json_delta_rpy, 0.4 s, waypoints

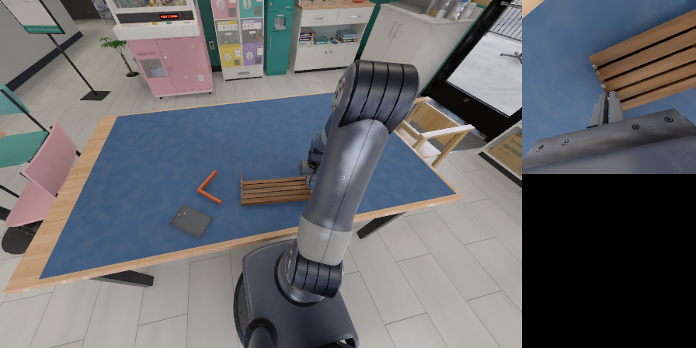R 403 -164 40, -1 0 -100, 21 98 0, 6. Base. Camera 13 138 687, 59 -12 -80, -20 -98 0

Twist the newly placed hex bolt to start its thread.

{"arm": {"position": {"x": 0.4, "y": -0.1, "z": -0.4}, "rotation": {"roll": 0.0, "pitch": -0.1, "yaw": 0.1}, "grip": 0.09}, "base": {"forward": 0.0, "left": -0.9, "turn_left": 0.0}}
